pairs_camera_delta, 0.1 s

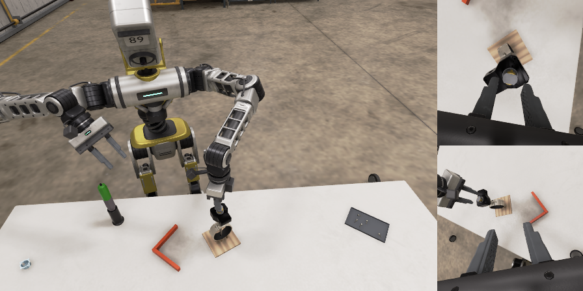R -302 42 761, 57 75 32, -76 64 -15, 38. L 3 186 860, 2 76 65, 27 -63 73, 34. Base. Camera 944, -3 -76 -65

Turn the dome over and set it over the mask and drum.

R: position x=+0 y=+0 z=+0 | L: position x=+0 y=-11 z=-9 rotation rx=+0.1 ry=+0.0 rz=+0.0 | base forward=+0 left=+0 turn_left=+0.0
